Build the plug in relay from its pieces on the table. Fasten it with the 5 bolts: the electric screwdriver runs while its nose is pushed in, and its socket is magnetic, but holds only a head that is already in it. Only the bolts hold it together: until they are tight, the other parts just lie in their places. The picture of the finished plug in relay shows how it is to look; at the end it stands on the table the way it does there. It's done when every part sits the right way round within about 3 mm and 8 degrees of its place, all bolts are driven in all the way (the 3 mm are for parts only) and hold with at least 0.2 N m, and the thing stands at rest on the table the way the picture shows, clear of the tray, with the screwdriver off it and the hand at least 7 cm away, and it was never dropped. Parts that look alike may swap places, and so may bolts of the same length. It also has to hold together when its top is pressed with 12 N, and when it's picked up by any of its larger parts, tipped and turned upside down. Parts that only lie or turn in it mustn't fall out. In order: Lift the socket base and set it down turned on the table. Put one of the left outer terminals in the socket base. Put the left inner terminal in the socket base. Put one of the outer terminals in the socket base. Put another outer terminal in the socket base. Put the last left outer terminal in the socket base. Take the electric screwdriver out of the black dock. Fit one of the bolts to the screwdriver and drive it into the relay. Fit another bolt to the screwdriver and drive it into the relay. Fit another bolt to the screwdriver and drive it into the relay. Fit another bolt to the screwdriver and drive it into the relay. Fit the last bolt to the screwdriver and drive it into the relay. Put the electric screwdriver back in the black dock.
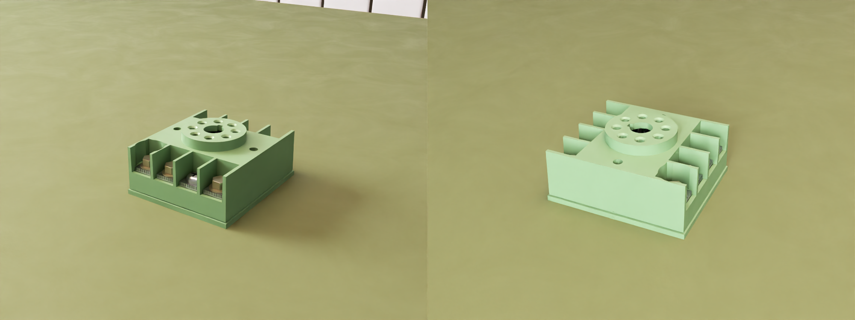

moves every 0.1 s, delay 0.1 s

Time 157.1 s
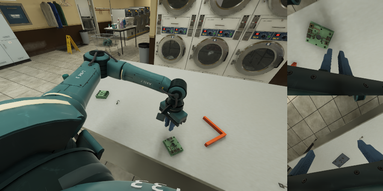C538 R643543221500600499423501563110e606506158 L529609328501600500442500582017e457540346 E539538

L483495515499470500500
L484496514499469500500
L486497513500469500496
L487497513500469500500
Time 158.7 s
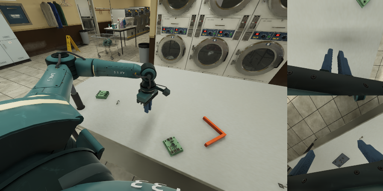C538 R642543221500600499423501563110e606506158 L506604350502600500446501416014e430541340 E539538

L489500510499467500500e492497496
Re499503502 L490499510500467500500
L490498510500467500500e493500496
L490499510499467500500
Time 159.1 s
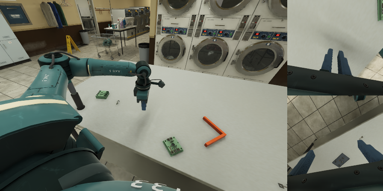C538 R643543221501600499423501563110e606506158 L501603355503600500492500400014e426540338 E539538

L490499510499467499500
L489501509499468500500
L489501510499468500500
L490501510499467500503
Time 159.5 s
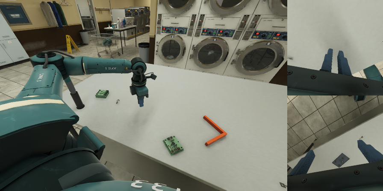C538 R642541221500600499423501563110e606505159 L497602358504600500536499407014e423539337 E539538

L490500509499467499500
L489500509499467499500
L489500509499468500496e494498496
L489500509499468500500
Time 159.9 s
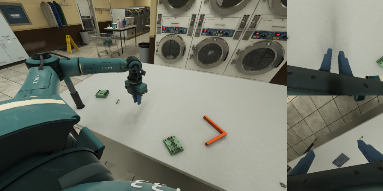C538 R642542221500600499423501563110e606505159 L491602363505600500580497441017e420540335 E539538

L490500510499468499500
L489501511498467499500
L488501511498467500500
L488500510499468500500
